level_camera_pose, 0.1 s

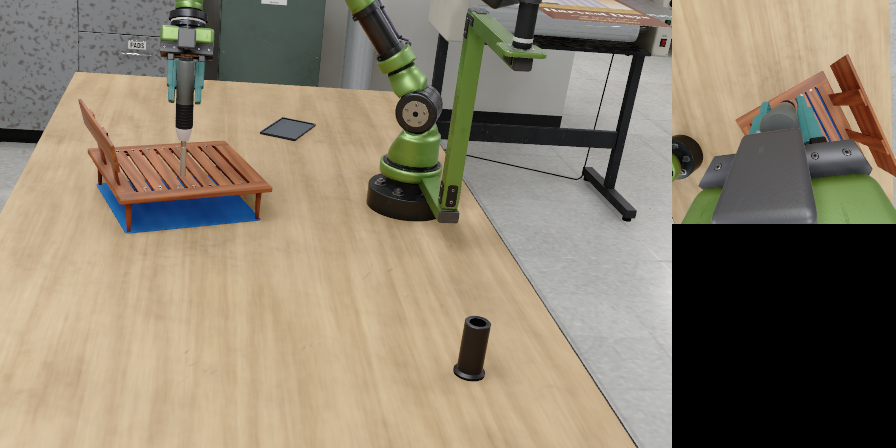R -229 491 1639, 5 90 -44, -99 0 -11, 36. Camera 748, 4 40 92, 100 -10 0
R443623660505590456401500489036

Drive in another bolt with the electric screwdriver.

R441622659504590456401499489027
